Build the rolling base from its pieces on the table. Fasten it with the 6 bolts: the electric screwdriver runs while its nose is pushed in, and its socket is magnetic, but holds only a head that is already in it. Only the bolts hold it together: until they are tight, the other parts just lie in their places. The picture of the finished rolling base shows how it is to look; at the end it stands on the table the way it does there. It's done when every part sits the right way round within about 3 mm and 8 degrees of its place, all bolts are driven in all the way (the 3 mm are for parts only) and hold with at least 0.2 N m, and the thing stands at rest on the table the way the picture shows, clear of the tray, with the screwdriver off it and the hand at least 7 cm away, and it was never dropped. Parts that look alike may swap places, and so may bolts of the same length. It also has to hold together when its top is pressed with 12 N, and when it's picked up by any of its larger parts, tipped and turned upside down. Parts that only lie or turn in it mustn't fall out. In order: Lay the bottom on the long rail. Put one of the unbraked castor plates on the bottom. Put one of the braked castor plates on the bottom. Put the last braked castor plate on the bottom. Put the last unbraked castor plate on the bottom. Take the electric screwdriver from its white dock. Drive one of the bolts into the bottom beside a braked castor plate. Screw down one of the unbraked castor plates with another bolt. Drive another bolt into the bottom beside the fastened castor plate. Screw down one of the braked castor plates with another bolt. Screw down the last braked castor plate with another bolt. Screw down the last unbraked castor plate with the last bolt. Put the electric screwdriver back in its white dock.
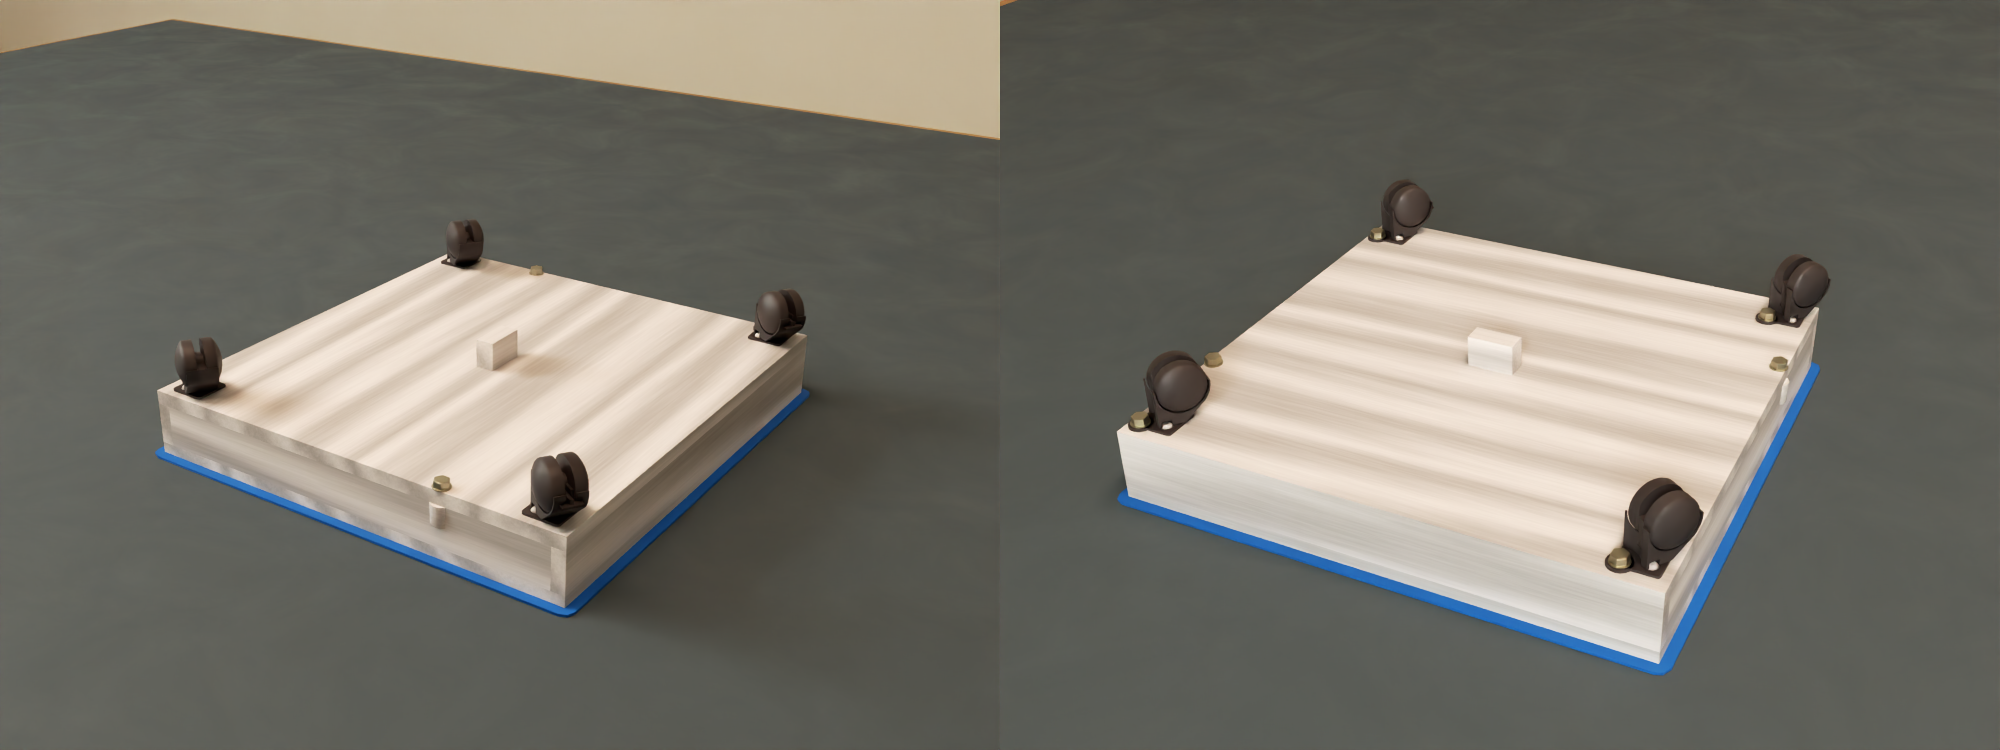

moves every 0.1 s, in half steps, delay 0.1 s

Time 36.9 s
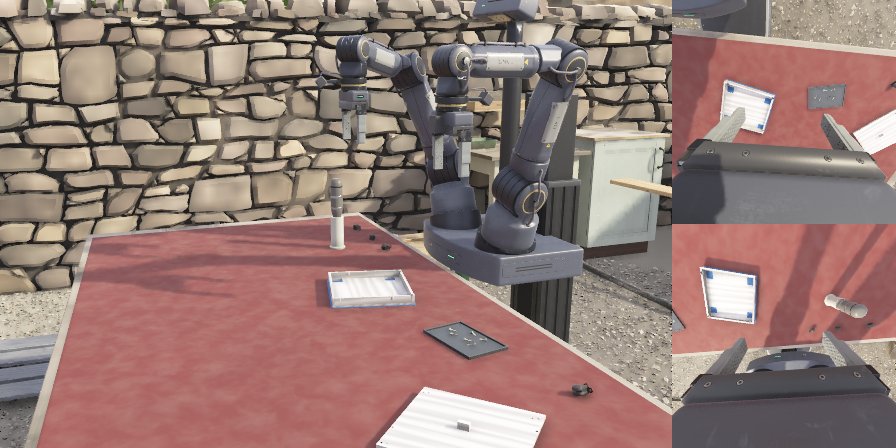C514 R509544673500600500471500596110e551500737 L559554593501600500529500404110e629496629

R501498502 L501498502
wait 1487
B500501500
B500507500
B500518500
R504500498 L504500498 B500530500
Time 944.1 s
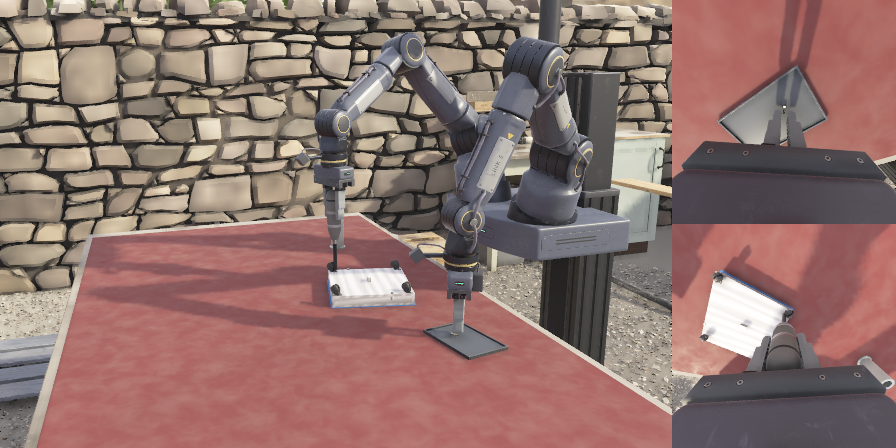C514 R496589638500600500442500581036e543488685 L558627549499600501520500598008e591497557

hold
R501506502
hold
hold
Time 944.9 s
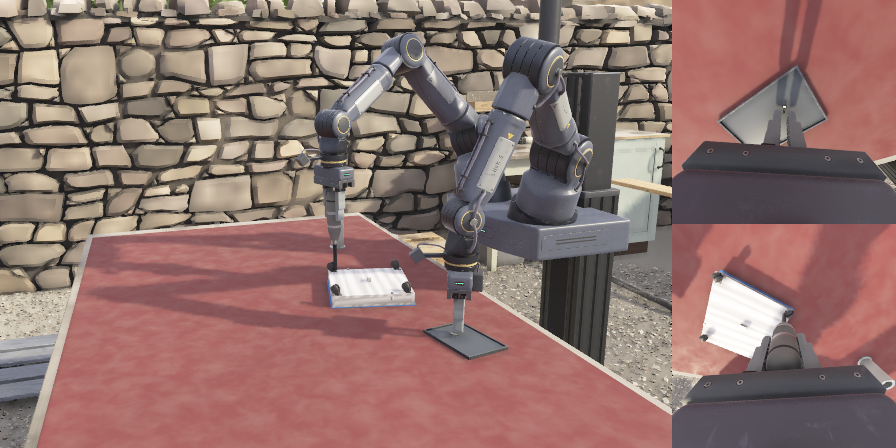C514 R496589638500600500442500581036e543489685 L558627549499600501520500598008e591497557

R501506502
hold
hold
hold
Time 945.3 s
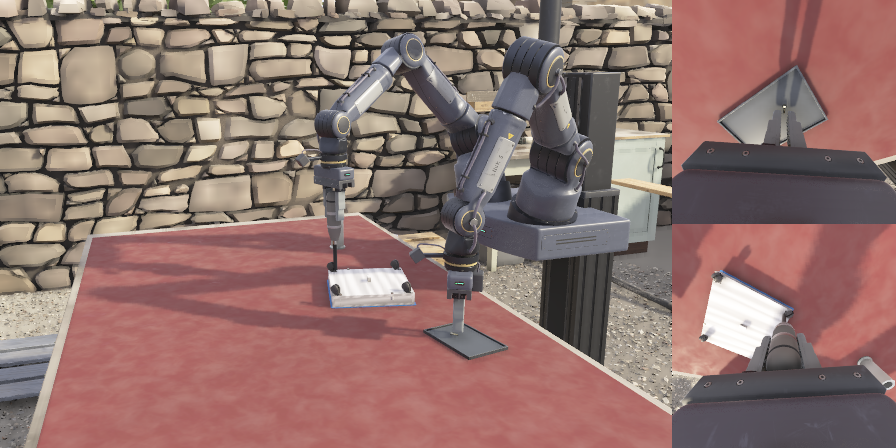C514 R496589638500600500442500581036e543489685 L558627549499600501520500598008e591497557

R501506502
hold
hold
hold
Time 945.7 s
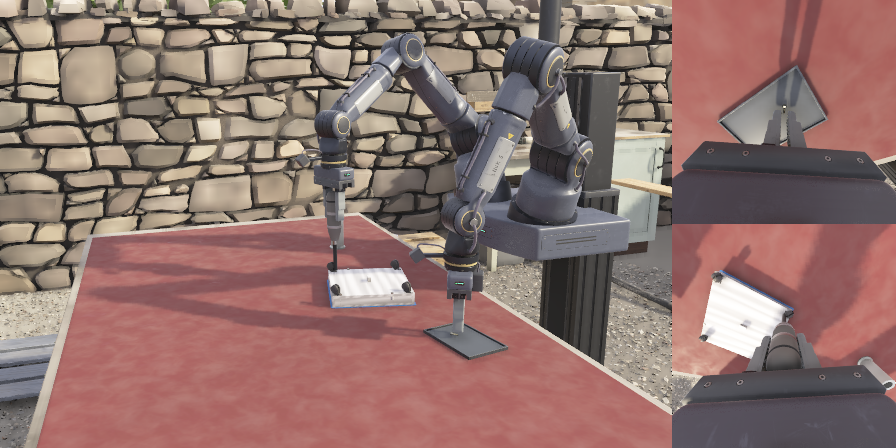C514 R496589638500600500442500581036e543489685 L558627549499600501520500598008e591497557

R501506502
hold
hold
R501506502
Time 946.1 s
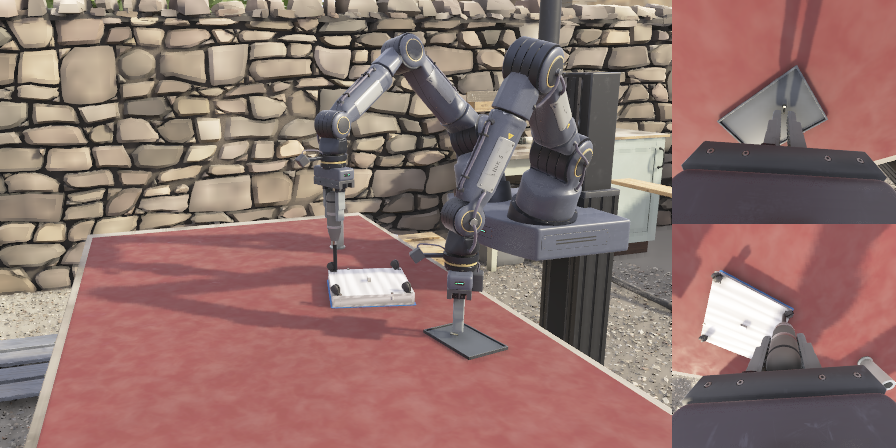C514 R496589638500600500442500581036e543489685 L558627549499600501520500598008e591497557

hold
hold
R501506502
hold
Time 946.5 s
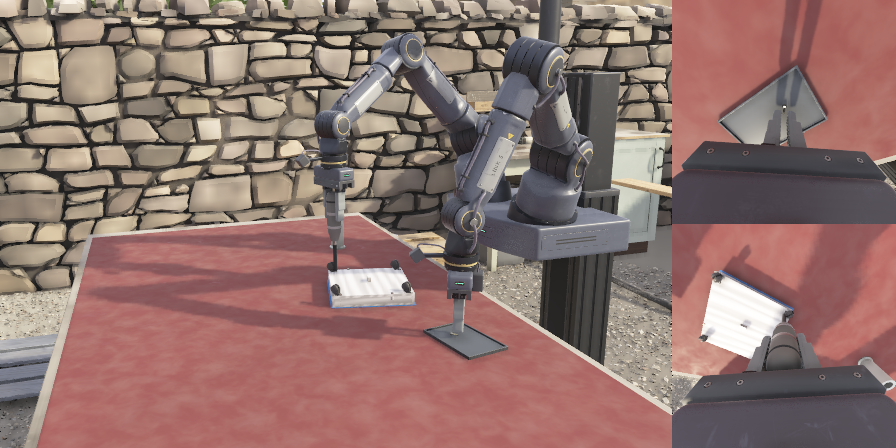C514 R496589638500600500442500581036e543489685 L558627549499600501520500598008e591497557

hold
R501506502
hold
hold
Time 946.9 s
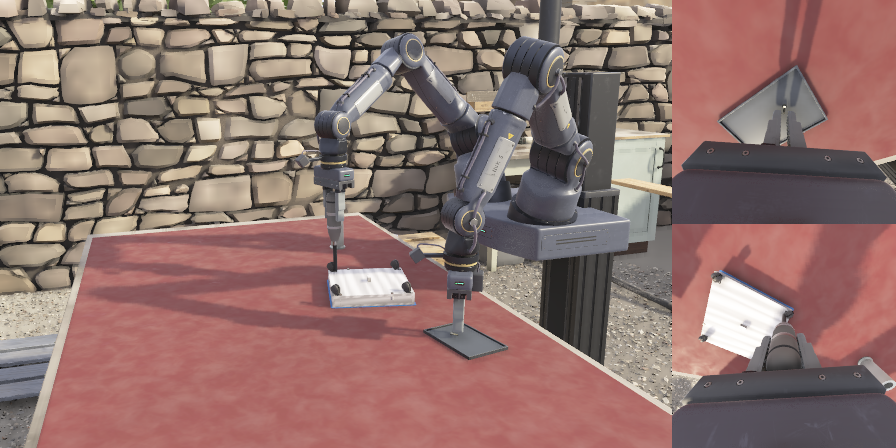C514 R496589638500600500442500581036e543489685 L558627549499600501520500598008e591497557

R501506502
hold
hold
R501508502
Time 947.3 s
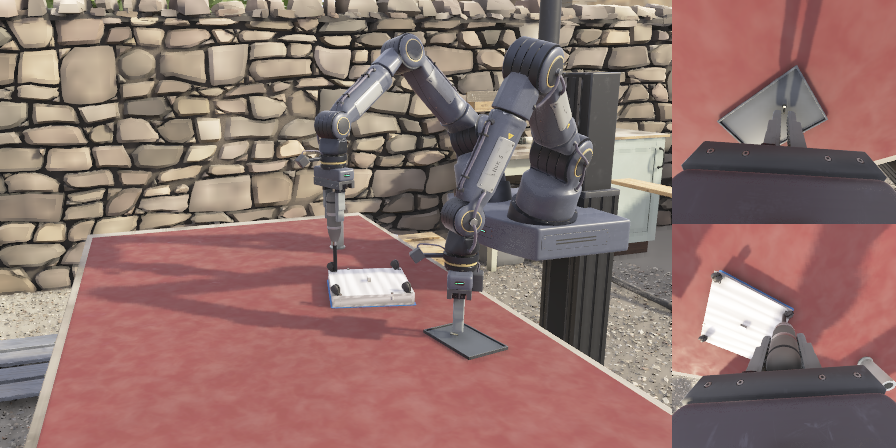C514 R496590638501600500442500581036e543489685 L558627549499600501520500598008e591497557

hold
hold
hold
hold
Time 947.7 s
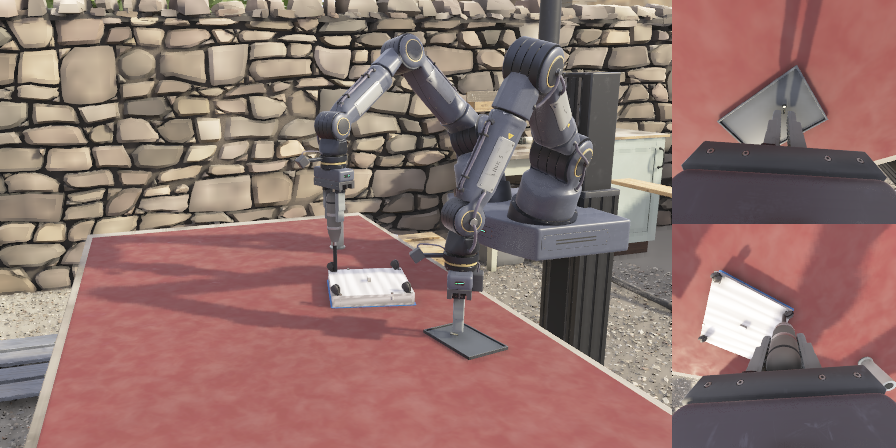C514 R496590638500600500442500581036e543489685 L558627549499600501520500598008e591497557

hold
hold
hold
hold
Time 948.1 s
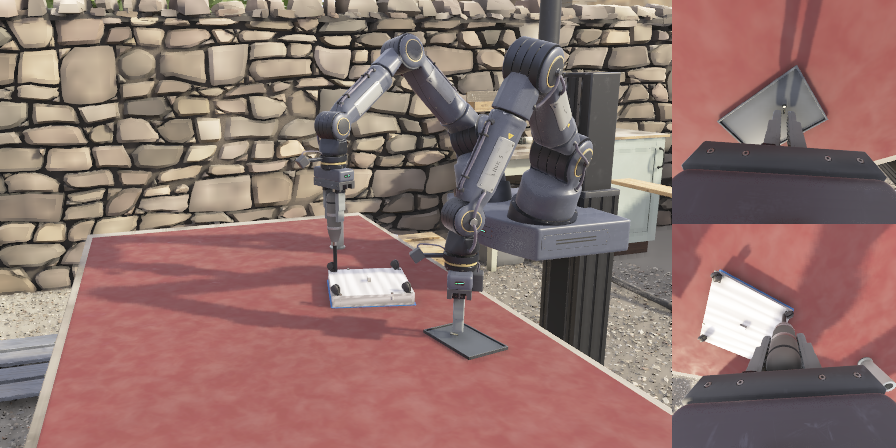C514 R496590638501600500441501581036e543489685 L558627549499600501520500598008e591497557

hold
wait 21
L501504502
L501510502497498499500
L501514502
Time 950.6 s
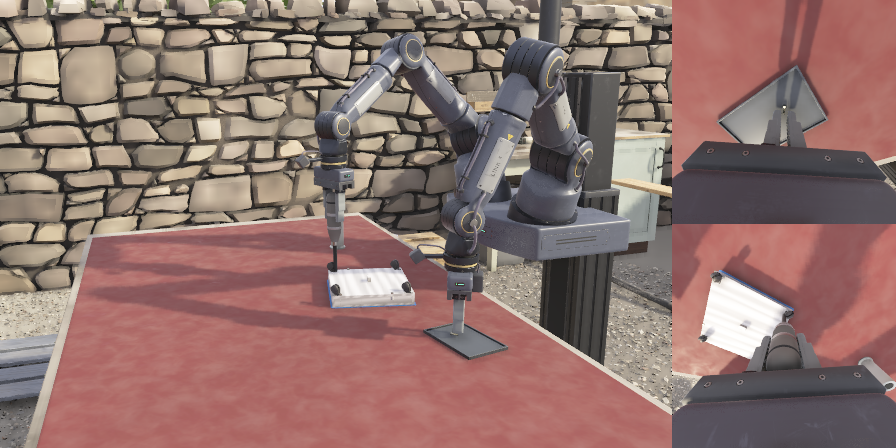C514 R496590638500600500442500581036e543489685 L558628549499600501520500598008e591498557

L501512502500500500500
L503508501
hold
L499498503500500500492
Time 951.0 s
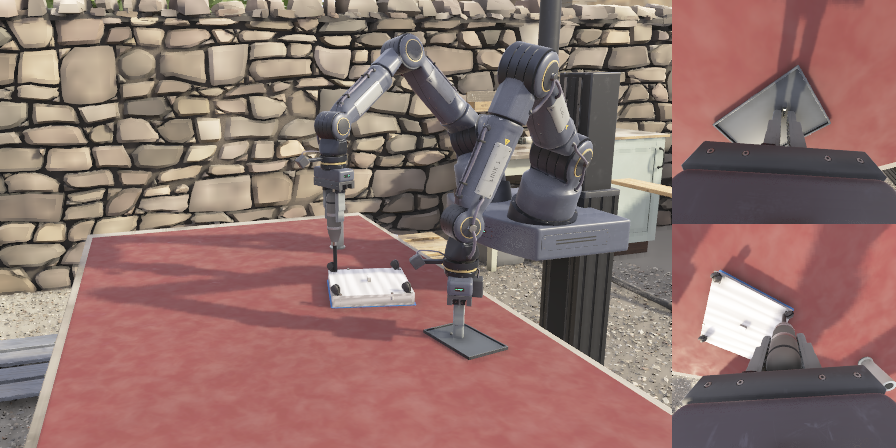C514 R496590638501600500442500581036e543489685 L558630549499600500520500598008e589500557

hold
hold
hold
hold
